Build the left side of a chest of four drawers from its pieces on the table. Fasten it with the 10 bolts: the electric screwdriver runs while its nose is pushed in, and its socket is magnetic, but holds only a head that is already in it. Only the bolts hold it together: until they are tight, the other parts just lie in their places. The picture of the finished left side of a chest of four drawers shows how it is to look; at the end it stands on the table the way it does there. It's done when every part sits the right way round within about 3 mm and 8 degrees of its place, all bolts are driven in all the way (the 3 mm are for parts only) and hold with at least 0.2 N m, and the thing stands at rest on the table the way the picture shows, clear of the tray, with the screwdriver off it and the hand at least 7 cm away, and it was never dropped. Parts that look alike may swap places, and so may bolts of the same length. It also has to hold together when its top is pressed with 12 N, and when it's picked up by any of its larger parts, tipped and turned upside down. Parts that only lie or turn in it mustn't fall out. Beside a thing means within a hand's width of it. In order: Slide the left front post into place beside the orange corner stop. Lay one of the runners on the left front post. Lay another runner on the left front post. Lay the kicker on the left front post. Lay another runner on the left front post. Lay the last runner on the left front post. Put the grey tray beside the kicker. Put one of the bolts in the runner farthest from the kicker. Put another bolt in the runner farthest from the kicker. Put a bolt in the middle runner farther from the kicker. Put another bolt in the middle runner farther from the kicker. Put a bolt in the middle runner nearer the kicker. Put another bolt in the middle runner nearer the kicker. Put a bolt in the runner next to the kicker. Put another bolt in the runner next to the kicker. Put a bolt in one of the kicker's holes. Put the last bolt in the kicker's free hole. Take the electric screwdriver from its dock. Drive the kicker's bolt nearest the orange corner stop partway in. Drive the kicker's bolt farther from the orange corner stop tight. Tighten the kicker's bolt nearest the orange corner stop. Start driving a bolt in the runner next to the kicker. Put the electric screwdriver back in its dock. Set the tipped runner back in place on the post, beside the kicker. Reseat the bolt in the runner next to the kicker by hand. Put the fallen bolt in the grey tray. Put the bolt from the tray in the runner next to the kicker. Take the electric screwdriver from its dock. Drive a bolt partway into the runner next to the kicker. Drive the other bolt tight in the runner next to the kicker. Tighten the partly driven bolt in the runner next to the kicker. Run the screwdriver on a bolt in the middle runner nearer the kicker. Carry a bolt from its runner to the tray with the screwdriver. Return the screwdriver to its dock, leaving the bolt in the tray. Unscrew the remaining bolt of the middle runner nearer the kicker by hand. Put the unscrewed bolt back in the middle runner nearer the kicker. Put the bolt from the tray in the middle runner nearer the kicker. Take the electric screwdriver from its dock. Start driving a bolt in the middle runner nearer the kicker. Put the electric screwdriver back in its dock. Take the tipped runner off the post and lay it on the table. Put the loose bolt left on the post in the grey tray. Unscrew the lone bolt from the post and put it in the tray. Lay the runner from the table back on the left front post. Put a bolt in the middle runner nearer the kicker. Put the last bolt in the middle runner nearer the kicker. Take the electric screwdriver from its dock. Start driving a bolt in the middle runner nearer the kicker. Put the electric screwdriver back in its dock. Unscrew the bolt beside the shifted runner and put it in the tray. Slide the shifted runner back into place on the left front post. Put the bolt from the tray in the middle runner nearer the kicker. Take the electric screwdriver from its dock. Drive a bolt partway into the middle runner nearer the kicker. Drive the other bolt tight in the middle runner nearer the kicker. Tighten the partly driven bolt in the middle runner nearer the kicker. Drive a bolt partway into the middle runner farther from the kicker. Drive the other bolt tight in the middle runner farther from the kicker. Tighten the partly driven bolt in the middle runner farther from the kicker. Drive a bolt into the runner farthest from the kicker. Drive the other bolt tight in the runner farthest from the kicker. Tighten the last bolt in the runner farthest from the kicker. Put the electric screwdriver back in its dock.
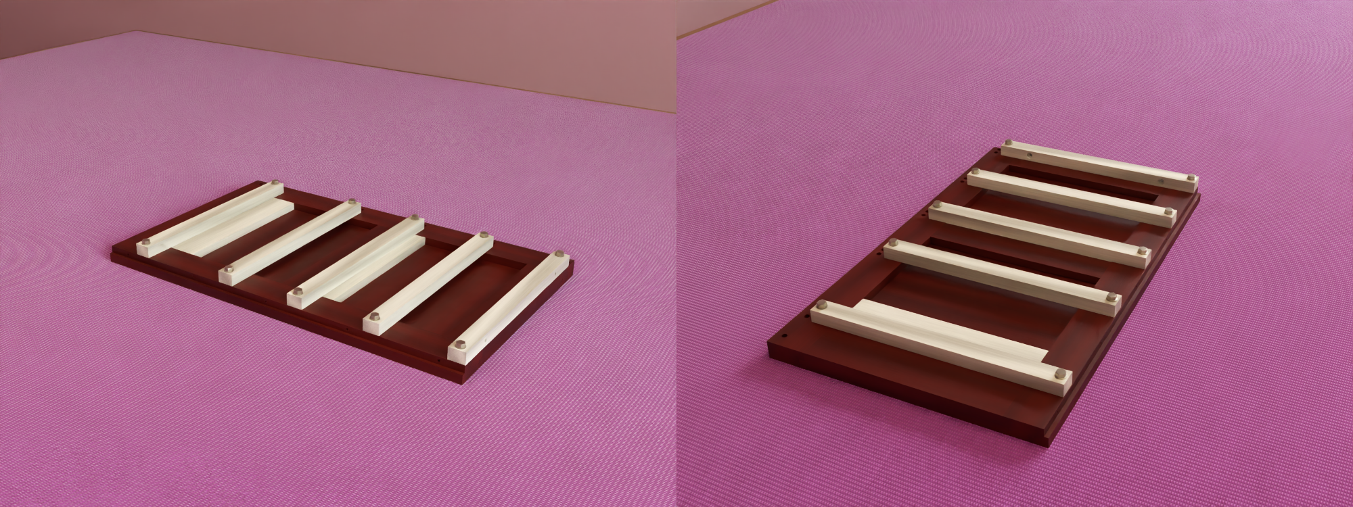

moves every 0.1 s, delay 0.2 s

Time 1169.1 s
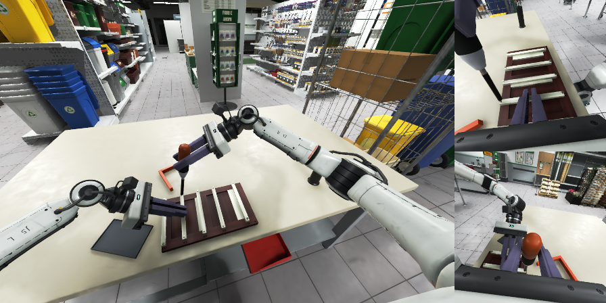C538 R461583339414545475472500596036e575569310 L465620322571567521529499404008e383572240 E484538

R498502498
R497502498501500499500
R495501499500500498500
R494501500500500497500
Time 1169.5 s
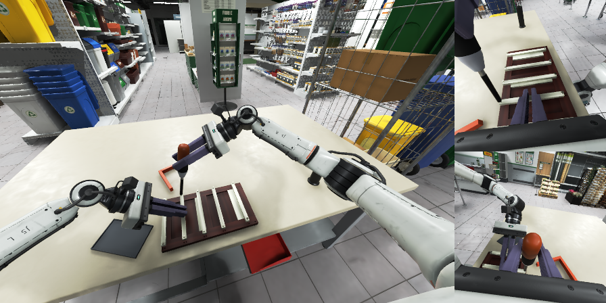C538 R461583339414545475472500596036e575569310 L465620322571567521529499404008e383572240 E484538

R494501499501500497500
R494501499501500497500
R494501499501500498500
R495501499501500498500
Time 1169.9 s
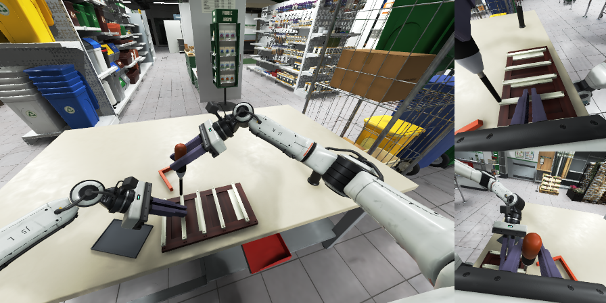C538 R459583339417549476472500596036e573566311 L465620322571567521529499404008e383572240 E484538

R494501498501500497500
R494500498501500497500
R494500499501500497500
R495500499501500497500
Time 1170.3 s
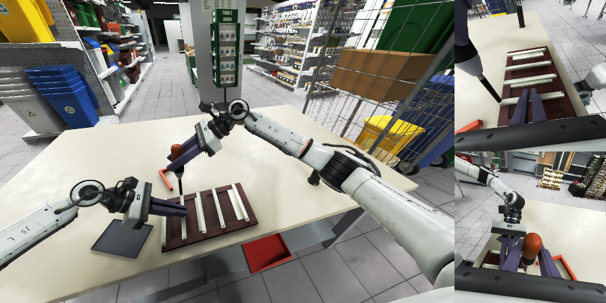C538 R457583338419554476472500596036e570564312 L466620322571567521529499404008e383572240 E484538

R495500499501500497500
R494500499501500497500
R494500499501500497500
R495500499501500497500
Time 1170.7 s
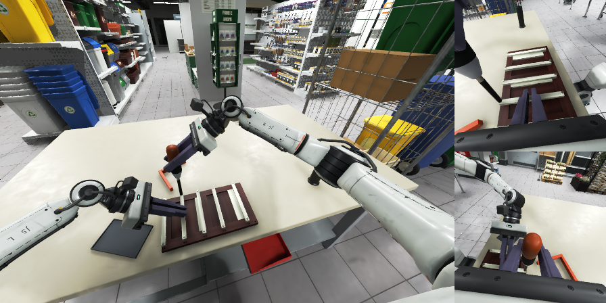C538 R454583337423559477472500596036e567561313 L466620322571567521529499404008e383572240 E484538

R495500499501500497500
R497501499501501498500
R499502500
R500503501500500500500
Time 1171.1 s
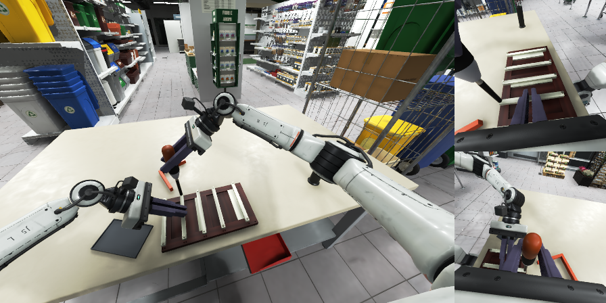C538 R452584337426564478472501596036e564559314 L466620322571567521529499404008e383572240 E484538

R500505501
R500506501
R500506500
hold
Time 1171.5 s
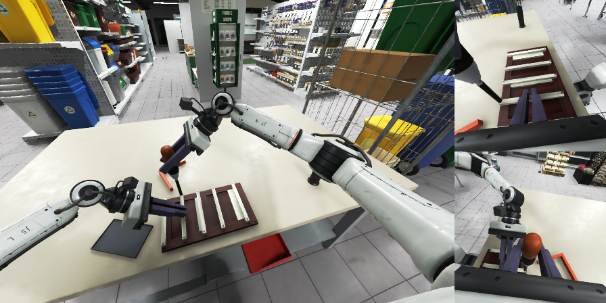C538 R452584337427564478472500596036e564558314 L465620322571567521529499404008e383572240 E484538

hold
hold
R500505501
hold
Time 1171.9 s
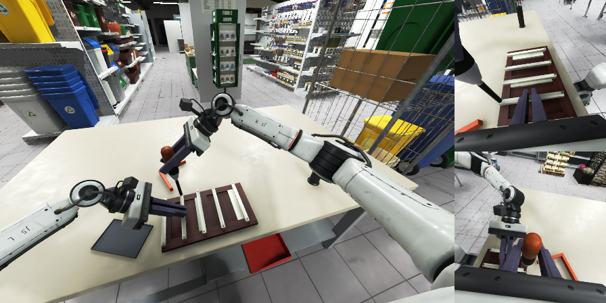C538 R452584337427564479472500596036e564559314 L465620322571567521529499404008e383572240 E484538

hold
hold
hold
hold
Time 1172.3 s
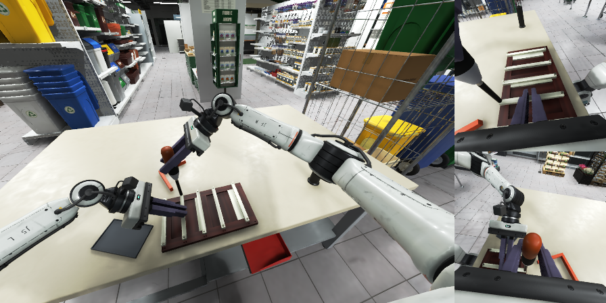C538 R452584337427564479472500596036e564559314 L465620322571567521529499404008e383572240 E484538

hold
hold
hold
hold
